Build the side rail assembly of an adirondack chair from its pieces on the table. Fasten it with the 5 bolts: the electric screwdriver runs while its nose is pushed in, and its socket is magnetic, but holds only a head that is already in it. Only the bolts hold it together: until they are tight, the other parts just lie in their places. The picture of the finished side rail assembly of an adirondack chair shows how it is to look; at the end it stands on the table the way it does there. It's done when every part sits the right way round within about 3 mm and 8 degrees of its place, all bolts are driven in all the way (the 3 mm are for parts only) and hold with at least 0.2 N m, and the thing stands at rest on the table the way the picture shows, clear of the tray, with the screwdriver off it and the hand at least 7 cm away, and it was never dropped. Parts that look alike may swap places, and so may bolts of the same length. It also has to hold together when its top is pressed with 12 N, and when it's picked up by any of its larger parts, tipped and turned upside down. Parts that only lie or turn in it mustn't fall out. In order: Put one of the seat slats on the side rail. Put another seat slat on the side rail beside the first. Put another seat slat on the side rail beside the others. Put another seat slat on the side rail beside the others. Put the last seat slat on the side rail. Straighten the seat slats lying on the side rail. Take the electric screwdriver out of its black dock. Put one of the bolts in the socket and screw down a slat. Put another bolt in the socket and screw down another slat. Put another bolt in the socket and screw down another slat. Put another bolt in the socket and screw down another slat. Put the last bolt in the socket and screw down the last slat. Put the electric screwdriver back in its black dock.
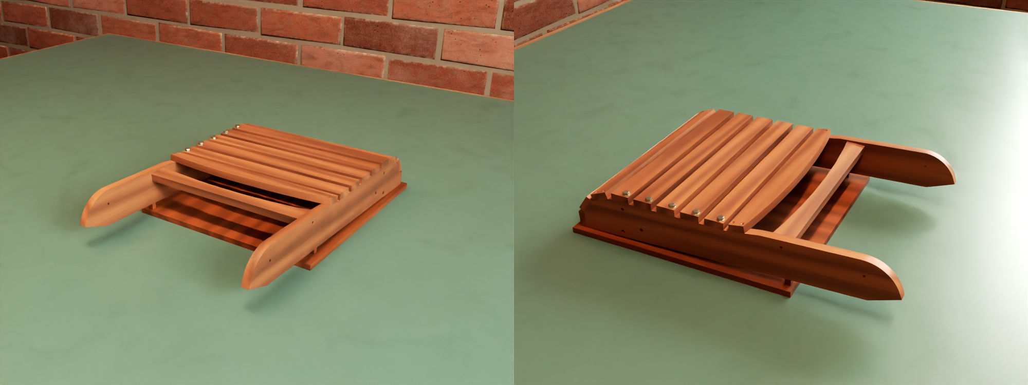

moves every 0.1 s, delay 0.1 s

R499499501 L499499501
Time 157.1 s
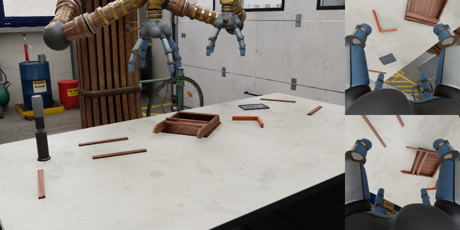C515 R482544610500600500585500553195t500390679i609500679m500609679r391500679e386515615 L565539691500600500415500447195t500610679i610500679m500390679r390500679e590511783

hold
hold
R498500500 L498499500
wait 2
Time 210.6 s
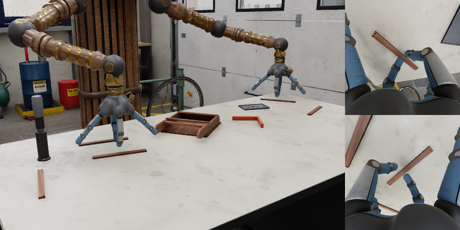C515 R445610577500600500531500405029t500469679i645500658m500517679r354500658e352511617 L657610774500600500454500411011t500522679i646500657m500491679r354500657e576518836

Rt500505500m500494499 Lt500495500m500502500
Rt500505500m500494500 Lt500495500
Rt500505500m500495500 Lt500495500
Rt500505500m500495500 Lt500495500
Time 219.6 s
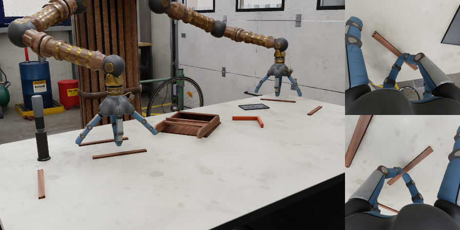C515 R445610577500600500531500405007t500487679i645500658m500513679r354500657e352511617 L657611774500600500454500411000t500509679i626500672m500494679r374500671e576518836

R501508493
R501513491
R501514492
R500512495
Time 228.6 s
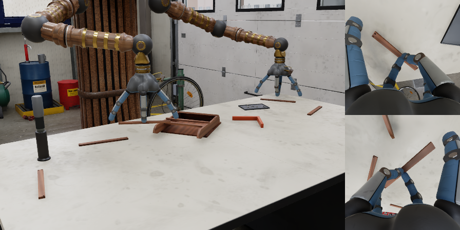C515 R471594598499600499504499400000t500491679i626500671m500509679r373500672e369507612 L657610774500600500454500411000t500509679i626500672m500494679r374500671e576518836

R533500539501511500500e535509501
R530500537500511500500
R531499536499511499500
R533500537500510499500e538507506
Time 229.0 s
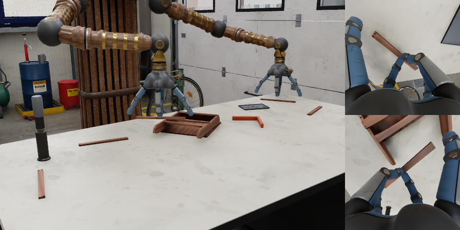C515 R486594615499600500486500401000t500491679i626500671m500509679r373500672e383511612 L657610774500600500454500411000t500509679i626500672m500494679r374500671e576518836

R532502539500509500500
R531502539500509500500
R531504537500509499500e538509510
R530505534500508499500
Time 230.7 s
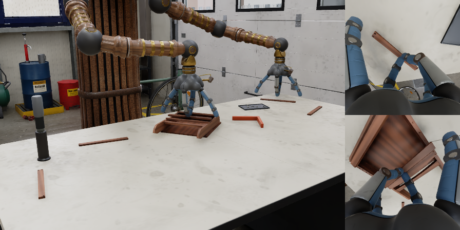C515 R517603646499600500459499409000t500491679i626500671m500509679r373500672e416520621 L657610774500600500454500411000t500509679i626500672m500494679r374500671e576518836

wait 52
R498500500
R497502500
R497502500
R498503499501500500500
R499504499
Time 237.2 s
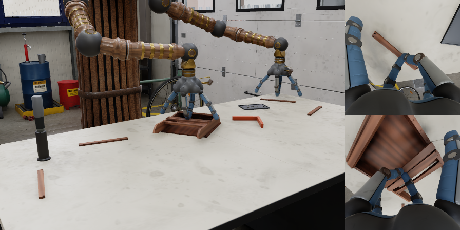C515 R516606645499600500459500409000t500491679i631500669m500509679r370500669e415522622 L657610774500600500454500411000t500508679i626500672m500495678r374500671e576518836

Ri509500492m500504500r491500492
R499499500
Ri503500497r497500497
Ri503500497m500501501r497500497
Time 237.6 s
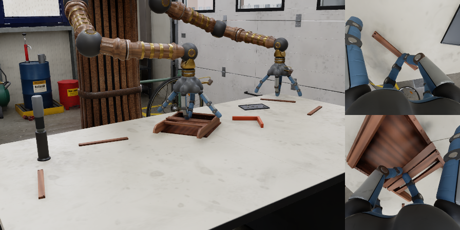C515 R516606645499600501459500409006t500487679i642500661m500512678r359500662e415522622 L657610774500600500454500411000t500508679i626500672m500495678r374500671e576518836

R499496500i503500497r497500497
R498492501i503500497m500501501r497500497
R498493501i503500497r497500497
Ri503500497r497500497
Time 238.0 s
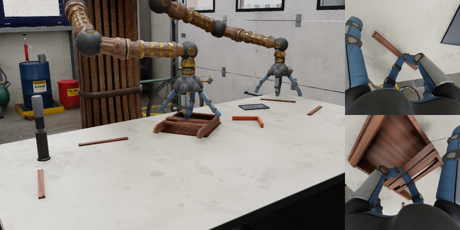C515 R516604645499600501459500409007t500487679i640500663m500513679r361500664e415522622 L657610774500600500454500411000t500508679i626500672m500495678r374500671e576518836

hold
Ri507500494r495500496
Rr494500495
Ri508500493r495500496
Ri503500497r495500496
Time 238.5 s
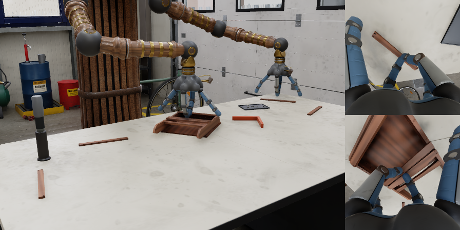C515 R516604645499600501459500409007t500487679i643500660m500513679r361500663e415522622 L657610774500600500454500411000t500508679i626500672m500495678r374500671e576518836

Rr495500496
Rr495500496
hold
hold
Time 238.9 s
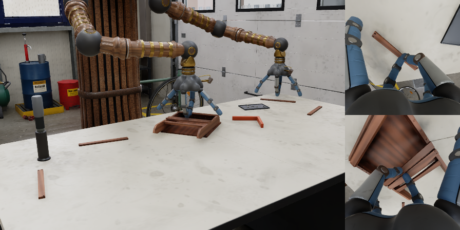C515 R516604645499600501459500409007t500487679i646500657m500513679r356500659e415522622 L657610774500600500454500411000t500508679i626500672m500495678r374500671e576518836

Rr498500498
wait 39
Lt500498498i504500498m500503497r496500498
Lt500502499i512500492m500497499r488500492
Lt500505500i516500489m500492500r483500488
Li515500488m500492501r484500488
hold
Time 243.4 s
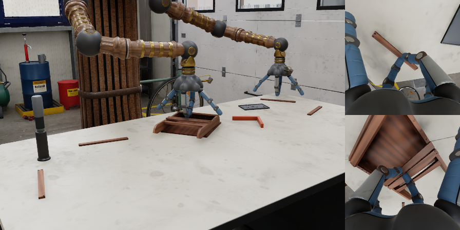C515 R516604645499600501459500409007t500487679i646500657m500513679r356500659e415522622 L657610774500600500454500411001t500511678i640500663m500491677r361500663e576518836

Li503500497
L500502503i503500497
L501506505i503500497
L502510507
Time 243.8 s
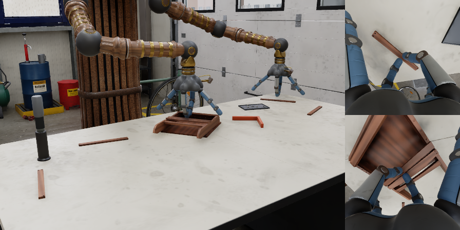C515 R516604645499600501459500409007t500487679i646500657m500513679r356500659e415522622 L658611775500600500454500411007t500513679i641500662m500487679r354500657e575518836

L502513509i503500497
L501512507i503500497
L499509503i503500497
L498504501i503500497
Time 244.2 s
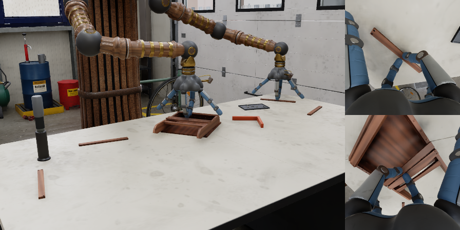C515 R516604646499600501459500409007t500487679i646500657m500513679r356500659e415522622 L659617778500600500454500411007t500513679i639500664m500487679r354500657e575521835

hold
Li505500496
Lt500499500i509500492m500501500
Lt500496500m500504500
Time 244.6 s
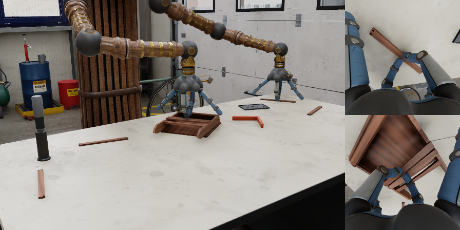C515 R516604645499600501459500409007t500487679i646500657m500513679r356500659e415522622 L659618778500600500454500411006t500513679i639500664m500487678r354500657e575522835

hold
Lt500495500m500505500
L499500500t500496500m500506499
L499500500t500499499i504500496m500504498r501500501
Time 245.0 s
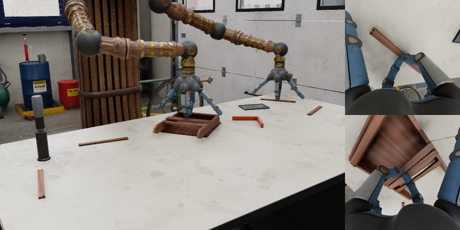C515 R516604645499600501459500409007t500487679i646500657m500513679r356500659e415522622 L659617778500600500454500411000t500509679i641500662m500489680r354500657e575522835

L499500500t500497497i501500499m500507496r505500505
L498498500i498500502r507500506
L497496500i497500502r508500506
L498492501i497500502r507500506
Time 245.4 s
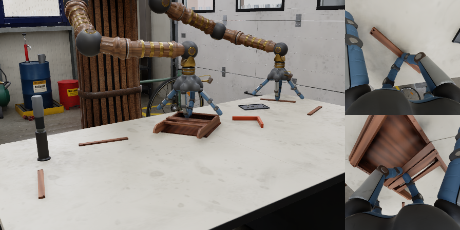C515 R516604646499600501459500409007t500487679i646500657m500513679r356500659e415522622 L659617778500600500454500411000t500509679i639500664m500491679r360500662e575521835

L499488501i497500502r508500506
L499485500i494500504r507500505
L498483499i494500504r501500501e503492502
Re505497500 L498488500i494500504
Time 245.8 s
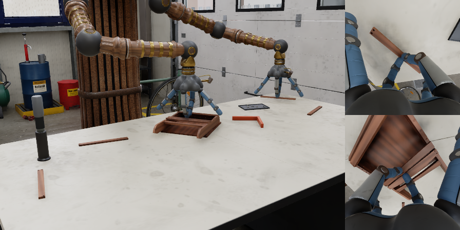C515 R516604645499600501459500409007t500487679i646500657m500513679r356500659e415522622 L659613778500600500454500411000t500509679i635500666m500491679r370500670e574520836

Li495500503r493500495
L499498500
Li497500502
hold
hold
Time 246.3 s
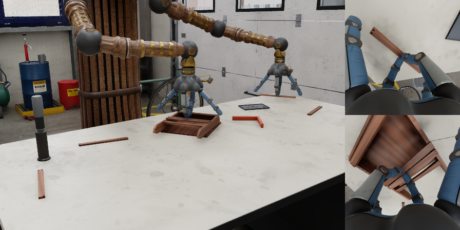C515 R516604645499600500459500409007t500487679i646500657m500513679r356500659e415521621 L658610778500600500454500411000t500509679i627500671m500491679r368500669e575518837

hold
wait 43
R499497500 L497495498
R499493500 L495488494499502500500
R499488500501496498500 L488482487498508502500
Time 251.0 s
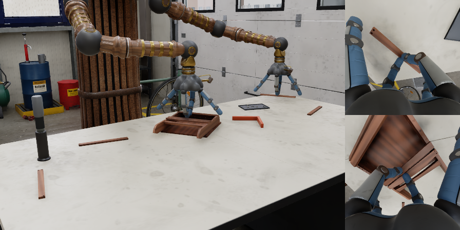C515 R516603645499600501459500409007t500487679i646500657m500513679r356500659e415521621 L658609777500600500454500411000t500509679i627500672m500491679r368500669e575518837

R498482500504488493500 L476479478495516505500e503494500
R498478499506479488500 L469480472493522507500
R498476497506471482500e463498489 L468483471492525508500
R498476498506467479500e458495488 L470486471491526508500
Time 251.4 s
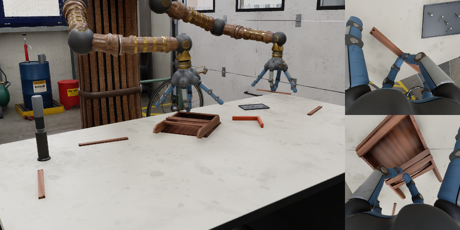C515 R516595645512599507483509402007t500487679i646500657m500513679r356500659e408519619 L647601767492599493432489427000t500509679i627500672m500491679r368500669e575516839

R497478499504468477500 L471487472489526508500
R498480500503469476500e458511499 L471488474488526507500e503504493
R498481501501471476500 L471489474487526506500
R499482501499474476500 L473490474485526506500
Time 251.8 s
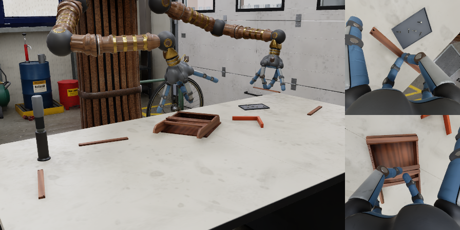C515 R517585645538590523536509407007t500487679i646500657m500513679r356500659e388520616 L634595755477596484412473462000t500509679i627500672m500491679r368500669e575517838

R499483502498475475500 L474490474484526506500
R500484502496477474500e472523512 L475490475484526504500e503509489
R500485503494479474500 L474492475483525503500
R500487505493480473500 L475492476482525503500
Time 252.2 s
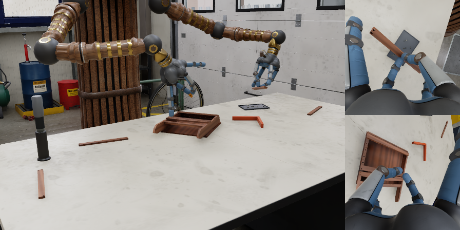C515 R518577647558573536567483427007t500487679i646500657m500513679r356500659e374529620 L622591743462589475408463508000t500509679i627500672m500491679r368500669e575521835

R501488508492482473500 L476492477481524502500
R502489510491483473500 L476492478480523502500e499514488
R502491512491485473500 L477491478479522501500
R504496512490487472500 L477492478479521500500
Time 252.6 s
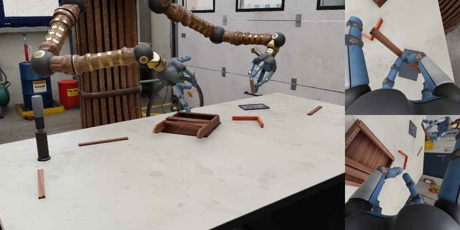C515 R520571651572552545569446452007t500487679i646500657m500513679r356500659e366543629 L611588733448578466420469551000t500509679i627500672m500491679r368500669e574527831

R505499513489489472500e499539534 L476493478478520500500
R506500513489490473500 L476492477478519500500
R508501513488492473500 L476492478477518499500e495518486
R510501514488494472500 L476492479476517498500
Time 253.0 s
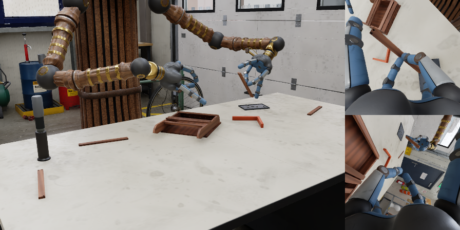C515 R523570656581529551546415476007t500487679i646500657m500513679r356500659e365559644 L600584723436566460441492580000t500509679i627500672m500491679r368500669e572535826

R512501515488495471500 L474492478474517498500
R514501515488497472500 L469490471469518497500e489526481
R515501515489499476500 L465489466464519495500
R512501511494500487500 L464487464462517494500
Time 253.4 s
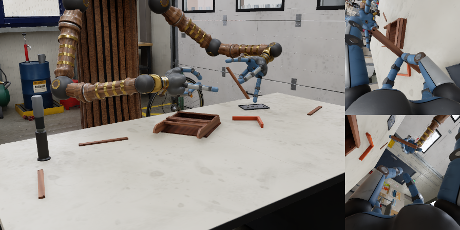C515 R530570663585504553507400497007t500487679i646500657m500513679r356500659e373575663 L587580711426549453465533588000t500509679i627500672m500491679r368500669e567545820

R507501507 L463486465462515495500e483529474
R502499503 L462486466463512494500
L462487466464510494500
L463487466465507494500e479526474
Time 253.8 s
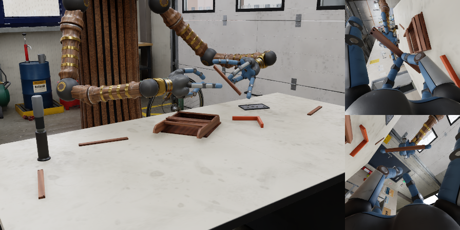C515 R533570665585500553500400500007t500487679i646500657m500513679r356500659e377578668 L570573695418526449488579560000t500509679i627500672m500491679r368500669e558559810

L465488466467505494500
L466489467470503495500
L467490469474502496500e481517477
L474492476481501497500
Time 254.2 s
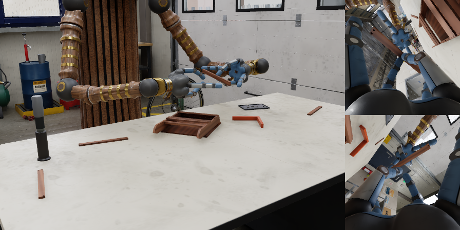C515 R533570665585500553501400500007t500487679i646500657m500513679r356500659e377578668 L554568680415506447498599516000t500509679i627500672m500491679r368500669e548570798

R499499501 L483494484488500498500
L491496492
L497498498499499500500
hold
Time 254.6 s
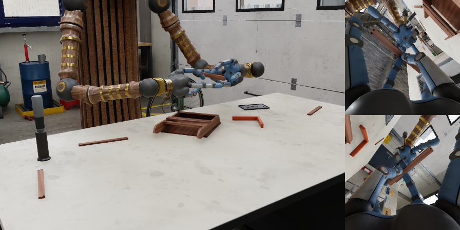C515 R533570665585500553501400500007t500487679i646500657m500513679r356500659e377578668 L548565674415500447500600500000t500509679i627500672m500491679r368500669e543574793

L499499501
hold
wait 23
R499499501
R503495503e503497494
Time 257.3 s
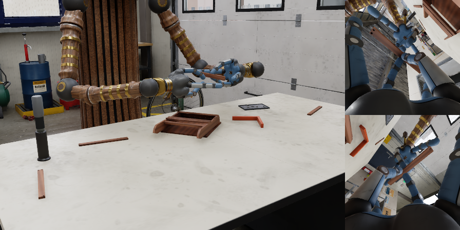C515 R533570665585500553501400500007t500487679i646500657m500513679r356500659e377578668 L548565674415500447500600500000t500509679i627500672m500491679r368500669e543574793

R507490505
R510489507
R512490508500501500500
R511493508
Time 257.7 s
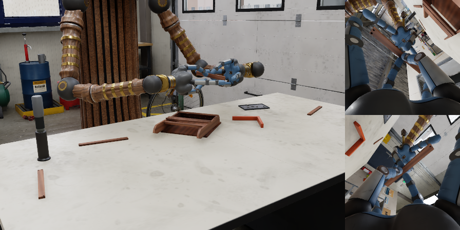C515 R537567667585501553501400500007t500487679i646500657m500513679r356500659e379577665 L548565674415500447500600500000t500509679i627500672m500491679r368500669e543574793

R508496507e507498496
R503498504
hold
hold
